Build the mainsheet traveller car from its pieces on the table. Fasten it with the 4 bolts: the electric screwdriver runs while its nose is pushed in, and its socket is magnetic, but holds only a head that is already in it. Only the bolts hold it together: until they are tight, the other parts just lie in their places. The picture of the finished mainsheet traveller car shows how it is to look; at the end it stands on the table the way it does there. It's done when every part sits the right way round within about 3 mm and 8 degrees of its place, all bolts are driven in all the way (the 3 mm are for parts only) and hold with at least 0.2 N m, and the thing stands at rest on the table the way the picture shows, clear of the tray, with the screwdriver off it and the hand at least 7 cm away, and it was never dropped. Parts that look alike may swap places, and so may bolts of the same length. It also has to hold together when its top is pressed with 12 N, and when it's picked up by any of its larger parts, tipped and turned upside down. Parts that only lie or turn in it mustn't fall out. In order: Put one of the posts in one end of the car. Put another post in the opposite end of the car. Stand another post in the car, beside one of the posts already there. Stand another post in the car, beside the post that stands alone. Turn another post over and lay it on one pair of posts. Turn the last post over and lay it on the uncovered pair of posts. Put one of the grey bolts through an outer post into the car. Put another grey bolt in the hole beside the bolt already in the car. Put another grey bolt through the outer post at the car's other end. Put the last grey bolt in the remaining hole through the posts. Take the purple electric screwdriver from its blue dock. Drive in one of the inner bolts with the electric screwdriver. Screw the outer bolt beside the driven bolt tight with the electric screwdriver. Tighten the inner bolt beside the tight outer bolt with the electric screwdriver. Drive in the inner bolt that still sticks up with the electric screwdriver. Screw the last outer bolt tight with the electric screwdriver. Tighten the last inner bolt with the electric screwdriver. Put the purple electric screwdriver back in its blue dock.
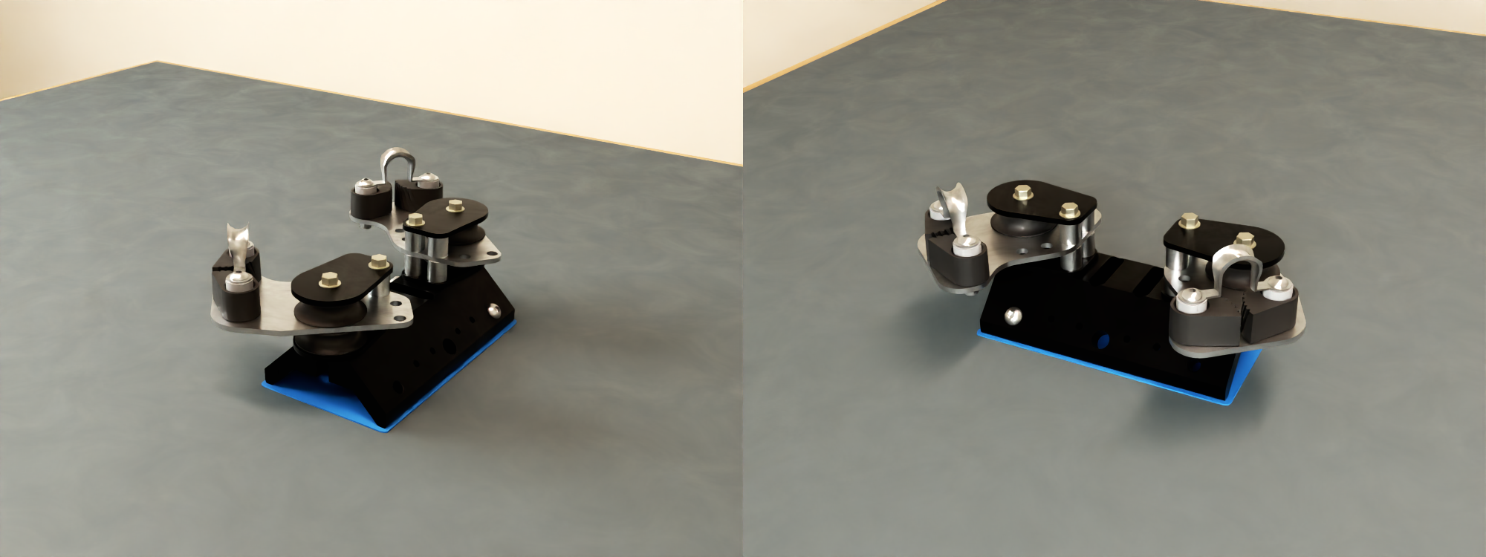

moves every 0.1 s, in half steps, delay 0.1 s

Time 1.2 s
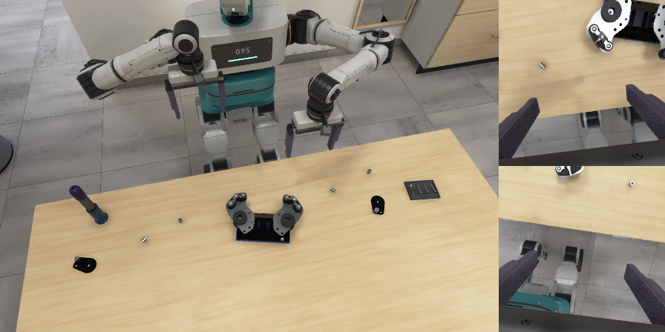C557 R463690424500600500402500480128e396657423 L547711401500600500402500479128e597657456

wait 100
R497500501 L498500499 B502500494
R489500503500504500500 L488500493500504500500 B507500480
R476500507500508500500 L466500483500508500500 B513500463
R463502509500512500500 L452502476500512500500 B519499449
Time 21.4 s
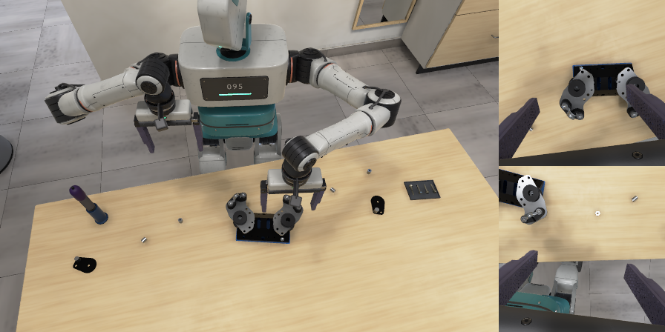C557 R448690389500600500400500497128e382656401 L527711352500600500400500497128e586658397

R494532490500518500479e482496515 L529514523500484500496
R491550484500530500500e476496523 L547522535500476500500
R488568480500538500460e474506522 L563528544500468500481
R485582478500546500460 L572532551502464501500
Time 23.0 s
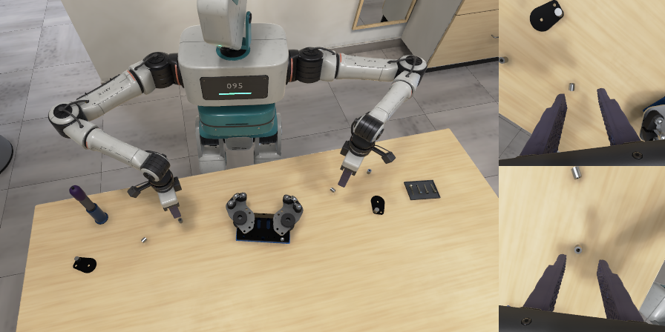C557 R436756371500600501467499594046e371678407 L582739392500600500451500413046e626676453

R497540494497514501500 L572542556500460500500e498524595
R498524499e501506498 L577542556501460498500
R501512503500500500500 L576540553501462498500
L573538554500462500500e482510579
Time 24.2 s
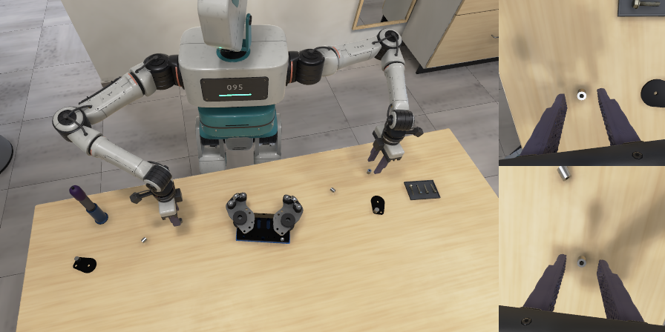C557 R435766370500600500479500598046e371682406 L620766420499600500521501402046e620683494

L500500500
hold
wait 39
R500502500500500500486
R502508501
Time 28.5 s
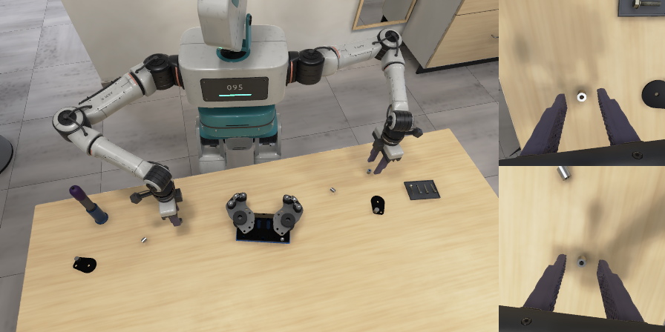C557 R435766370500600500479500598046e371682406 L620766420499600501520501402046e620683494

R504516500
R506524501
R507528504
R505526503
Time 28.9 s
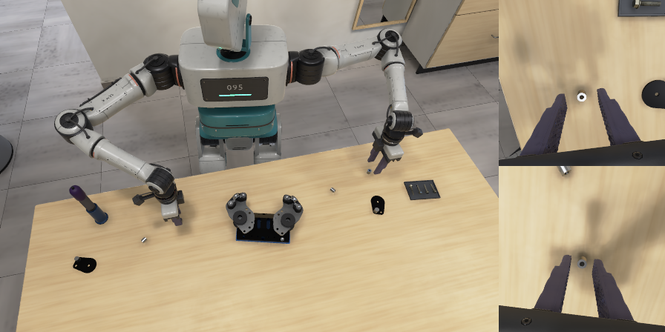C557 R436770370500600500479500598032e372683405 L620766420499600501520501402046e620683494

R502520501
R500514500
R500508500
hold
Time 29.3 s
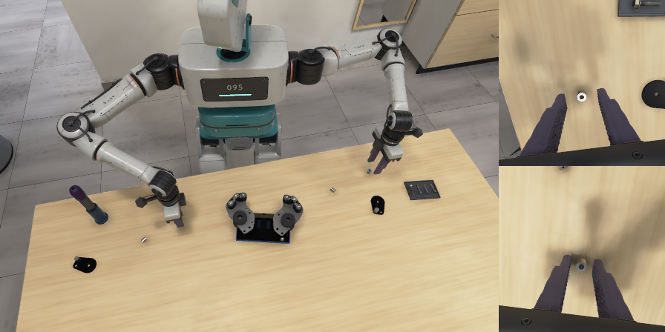C557 R436774370500600500479500598032e373685404 L620766420499600501520501402046e620683494

hold
R500500500500500500468
hold
hold
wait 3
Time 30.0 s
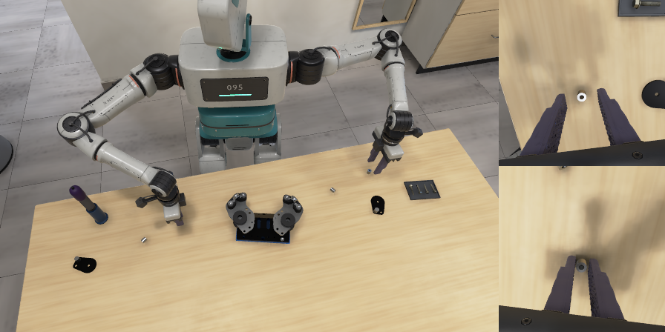C557 R436774370500600500479500598014e373686404 L620766420499600501520501402046e620683494

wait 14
R500498500
R500492500
R502482501
R507468499499502497500
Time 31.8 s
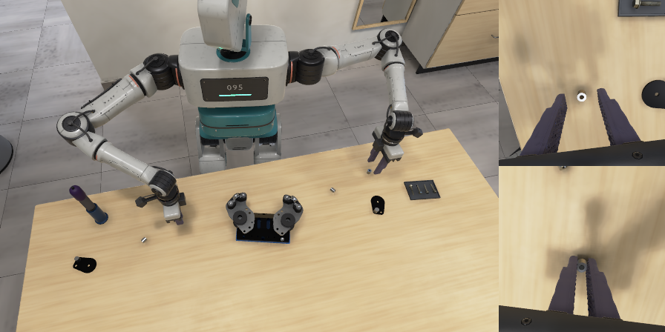C557 R437773370500600500479500598014e373685404 L620766420499600501520501402046e620683494

R514452499500502496500
R527440497501504494500
R541434495502506492500
R557436495501506489500
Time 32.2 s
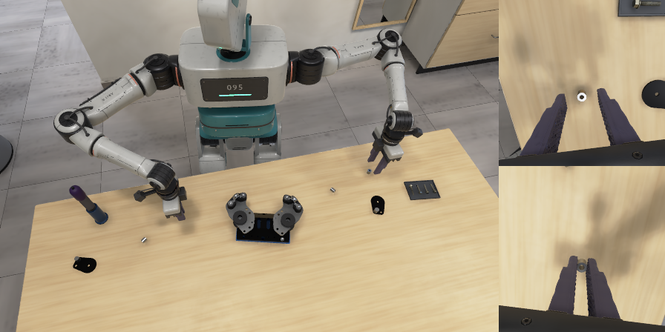C557 R441762370504600500482501598014e373682405 L620766421499600501520501402046e620683494

R569442495501506489500
R579452493501508489500
R584462492502508488500
R586470488501508487500
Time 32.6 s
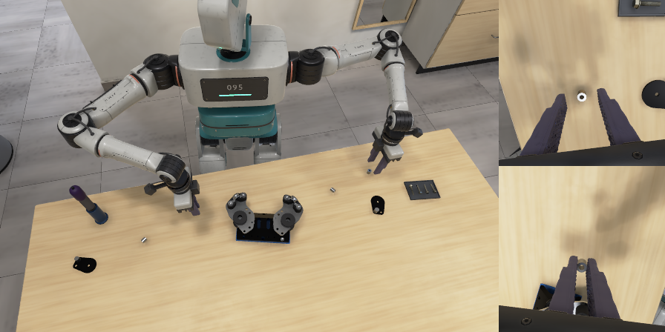C557 R457750368512599501487501599014e379678399 L620766420500600501520501402046e620683494

R590480486501508487500e548494467
R594488488501508487500
R591496488501506487500
R582504493501506489500 L500500500
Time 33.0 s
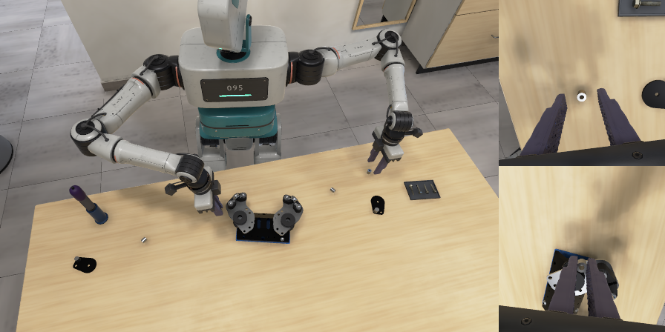C557 R477745366521598501493500600014e391678391 L620766420499600501520501402046e620683494

R567512494500506491500
R547518494499504493500
R525524496500502496500
R511520497
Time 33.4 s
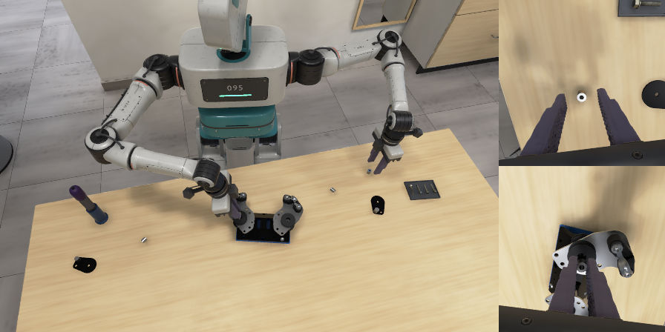C557 R490749364527596501497500600014e400681386 L620766420499600501520501402046e620683494

R503512499
R500506500
hold
hold
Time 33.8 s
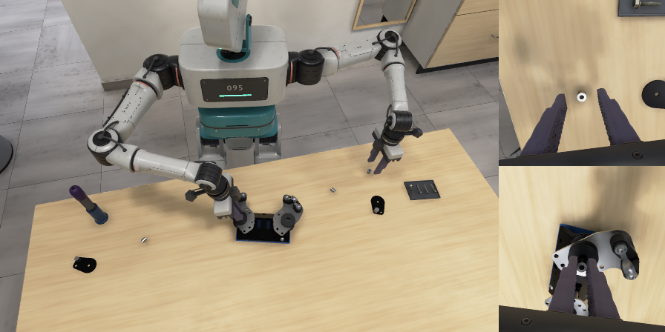C557 R491751364527596501497500600014e401682386 L620766420499600501520501402046e620683494

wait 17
R500502500
R500504500
R499508502
R501510503
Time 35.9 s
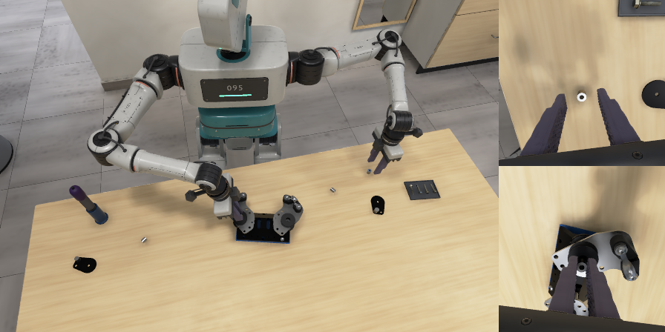C557 R491752364527596501497500600014e401683386 L620766420499600501520501402046e620683494

R500508500
R498506499
R497506501
R496506500
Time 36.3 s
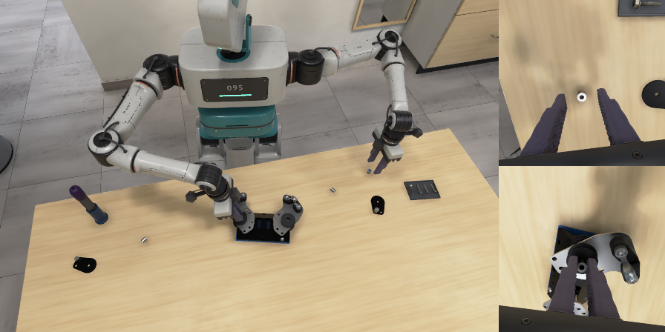C557 R491753365528596501497500600014e401683386 L620766421499600501520501402046e620683494

hold
R494504499501500507500
R496504500499500513500
R498502499499500518500
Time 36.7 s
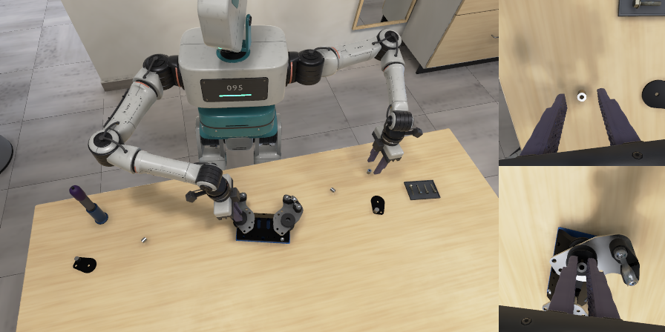C557 R491754365525597501497500600014e401683386 L620766420499600501520501402046e620683494

R498502499499500522500
R500502500497500526500
R500504500498502524500
R500504500499502518500
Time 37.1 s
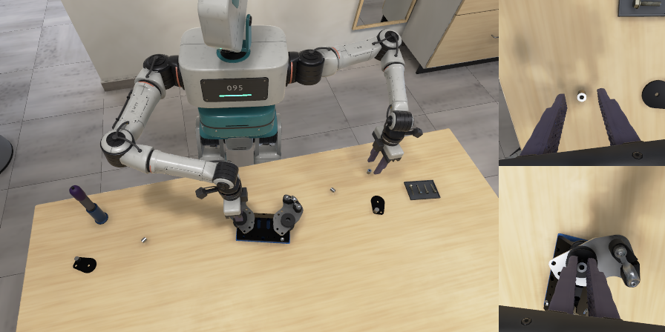C557 R491754365508600500497500600014e412680383 L620766420500600501520501402046e620683494

R500504500500500509500
R500506500500500504500
R500506500499500502500
R500506500
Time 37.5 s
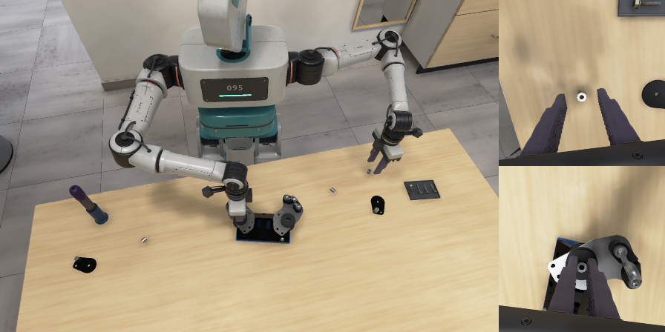C557 R491755365501600500498500600014e418679382 L620766420500600501520501402046e620683494

R500506500
hold
hold
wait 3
Re497542501
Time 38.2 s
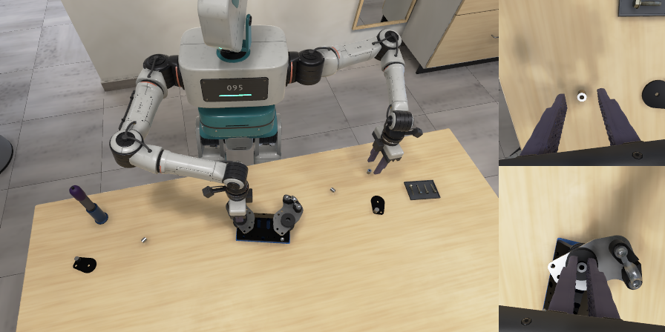C557 R491755365501600499497501600014e418679382 L620766421499600501520501402046e620683494

hold
hold
hold
hold
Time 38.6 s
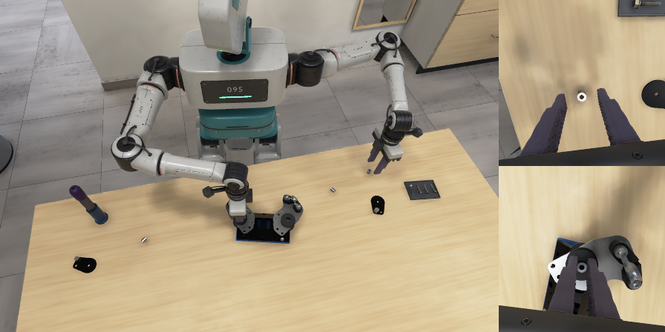C557 R491755365500600499497501600014e418684382 L620766421499600500520501402046e620685494

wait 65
R500506500500500500514 L500500500500500500486
R500506500500500500508 L498504499
L496510498
L494520499
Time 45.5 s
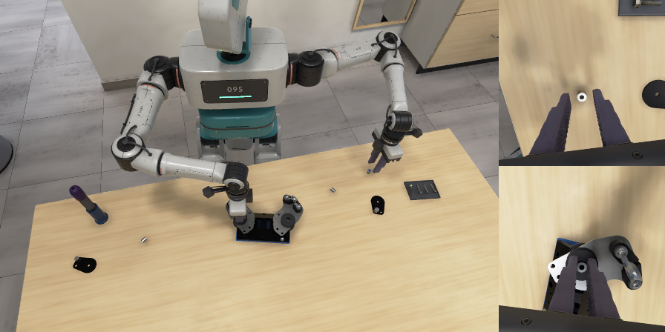C557 R491755364500600499497501600022e418684382 L620767420499600500520501402032e620685494

L492526498
L494526499
L498522499
L500516500
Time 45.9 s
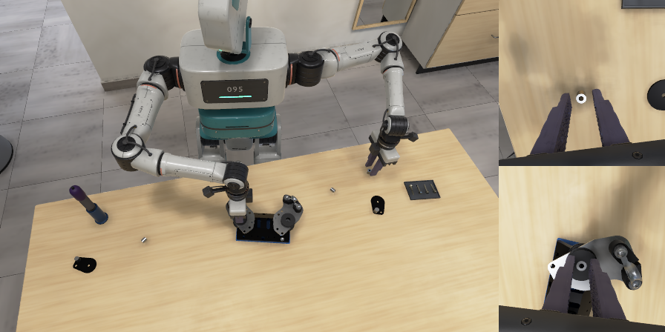C557 R491755365500600500497500600022e418684382 L618772420499600501520501402032e621684492

L500510500
hold
hold
L500500500500500500468
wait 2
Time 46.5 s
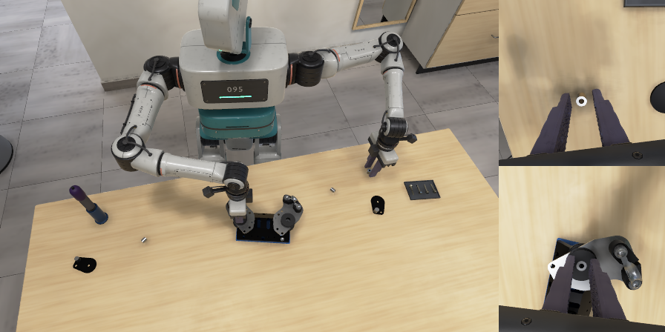C557 R491755365500600500497500600022e418684382 L618774420500600501520501402032e621684492

hold
hold
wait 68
R501504498 L498498499
R501496498 L500492500
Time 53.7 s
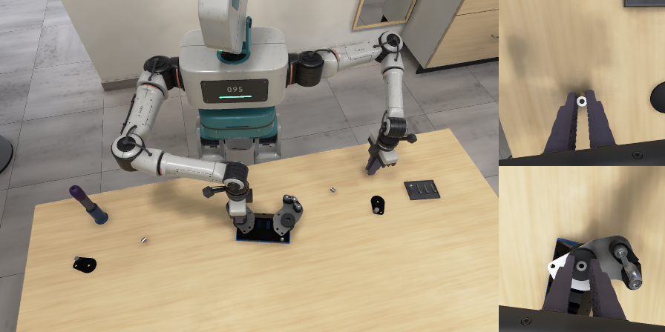C557 R491755365500600500497500600022e418684382 L618774420500600500520501402014e621684492

R496486498498498499500 L498482499
R485474498497494501500 L490468492
R465468497496490503504 L476458485499498502500e502506496
R442472493495484504500 L458454472498498504500
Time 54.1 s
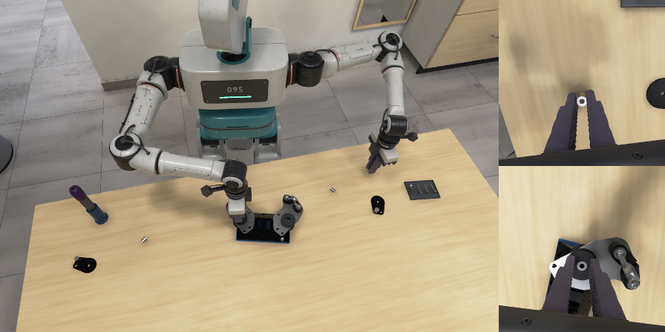C557 R489752364500600499495501600022e416682382 L617770420500600500520501402014e621684492

R421480491494478506509 L445454463500496504500
R408488488493474508500 L434458454499496506500
R402498487494472511505e428484527 L427462451498496508500
R400500486494472511500 L425464450498496508500
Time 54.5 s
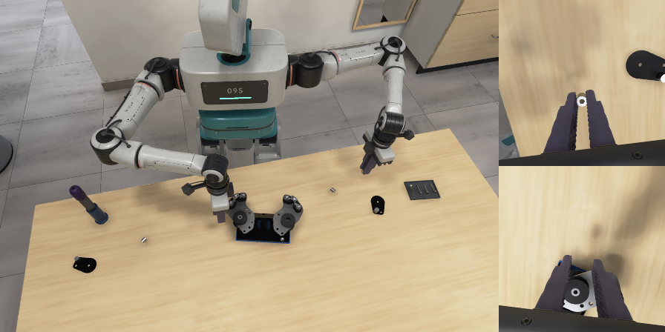C557 R473748362496600494479506598031e403679385 L606760412496600499523500403014e623684486

R399502488494472511504 L423466449496496507500
R398508490493472512500 L423470449496496507500
R397512491495472513500 L422472448498496508500
R399514488495472513500 L423470444498496508500e503482420
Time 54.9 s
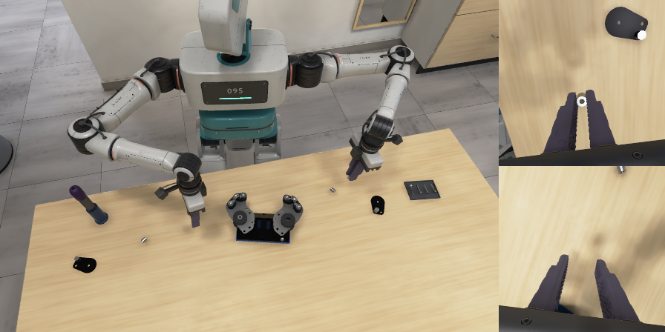C557 R451748359491599487458508590040e386678394 L589752401492600497526499404014e626684471

R402520487495472513500 L425470445496496507500
R404528488497472514500 L422472446496494507500e494478419
R406536489497474514500 L420474447498494508500
R412546490497474514500 L419478444498496508500e483480415
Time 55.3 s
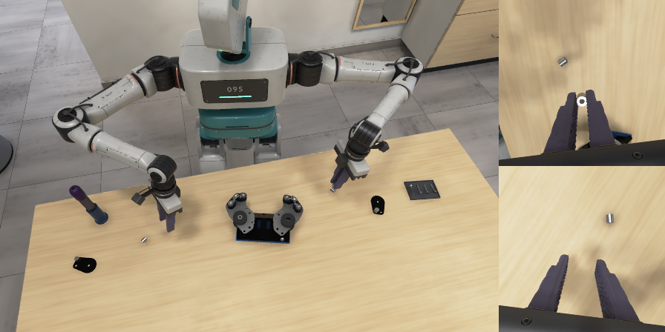C557 R429753357485597481438506579040e373678404 L572746388487599495530499405014e626680452

R422552492497474514500e465524542 L419484444496496507500
R440552492496480511500 L421486445496496507500e472482423
R459546496498486508500 L422492446498496508500
R477530496500492504500 L422498446497496510500
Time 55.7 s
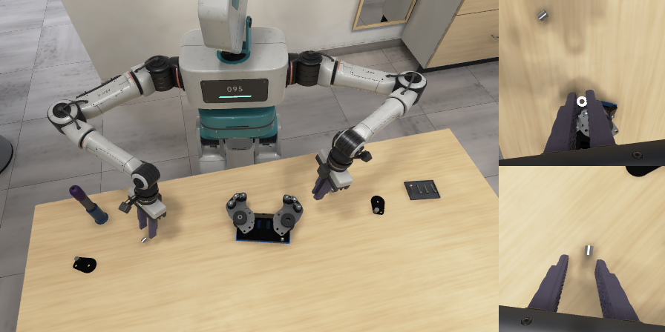C557 R412764355480595475425501566040e365682413 L554742376482598493533500406014e621676433

R489518499499496502500 L425512450498496508500
L432520453496496507500
L444528465
L464534478498498504500e479506472
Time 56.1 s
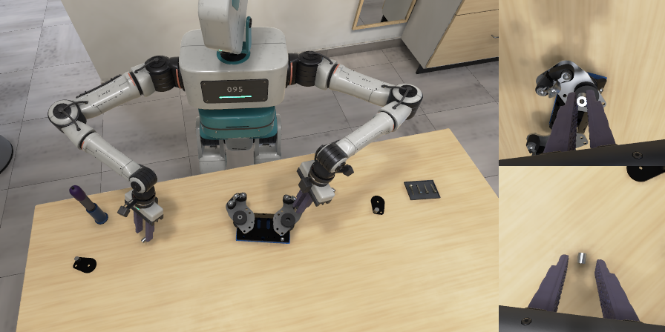C557 R408768354479594473422500562040e364684415 L537743365477597492536500407014e612675417

Re501498498 L480534487498498504500
L491522495
L500514500
hold
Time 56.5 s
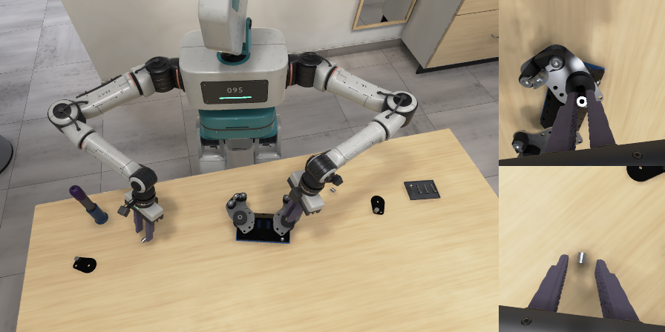C557 R408768354479594473422500562040e364683415 L532750361475596490537500407014e608677412

hold
hold
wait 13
L500504500
L502506501
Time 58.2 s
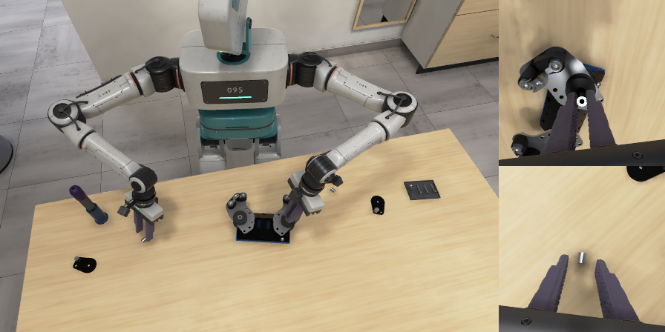C557 R408768354479594473422500562040e364684415 L532751361475596490537500407014e609677413

L501508503
L501508503
L502508501
L504508502
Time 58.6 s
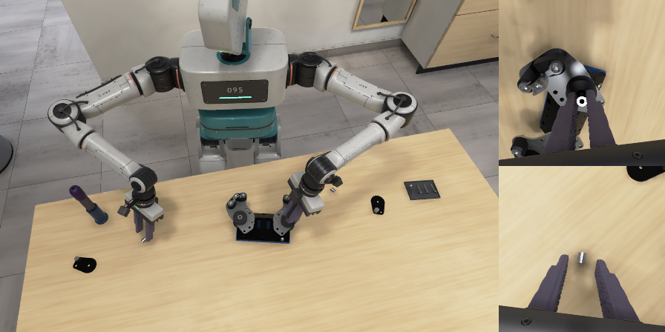C557 R408768354479594473422500562040e364684415 L532752362475596490537500407014e609678413

L504508502
hold
L505506503502500496500
L507504504504500493500
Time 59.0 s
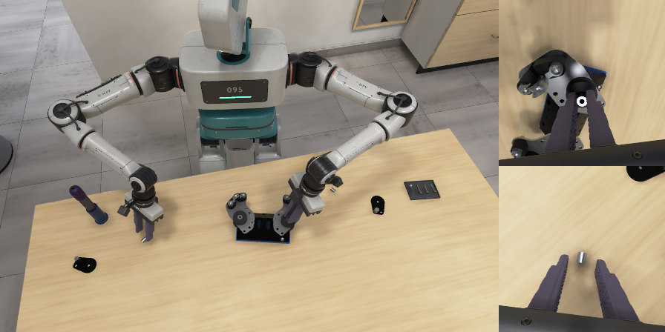C557 R408768354479594473422500562040e364683415 L532753362474596490537500407014e609678413

L504504502505500487500
R500500500 L502502501507500483500
L500502500509500480500
L500502500508500477500
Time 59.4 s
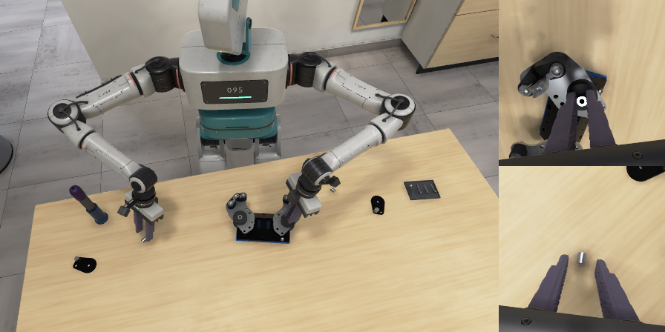C557 R408768354479594473422500562040e364684415 L533753362483598493537500407014e606677409

L500504500507500479500
L500504500507500483500
L500504500503500490500
L500506500500500496500
